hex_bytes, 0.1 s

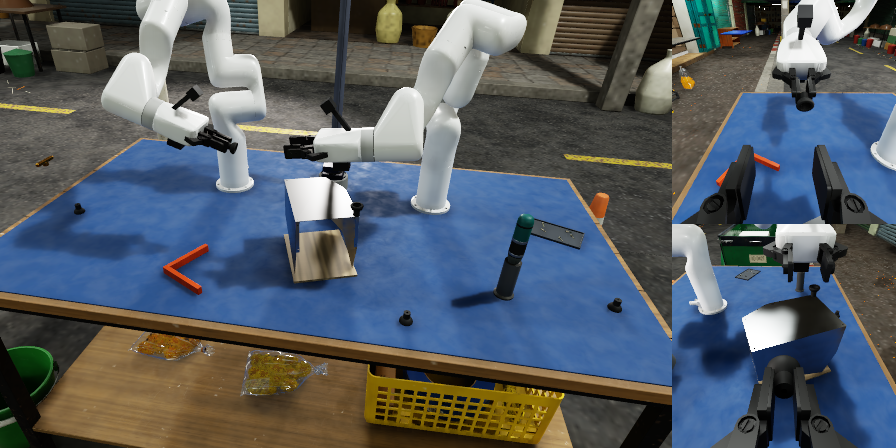R -268 411 1019, 93 33 -14, -14 0 -99, 14. L -75 392 954, -98 12 15, 15 0 99, 46. Camera 705, 2 53 85, 100 -4 0

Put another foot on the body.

87C8268C38118F9800FFF80585D84F7F187E7EF7A6
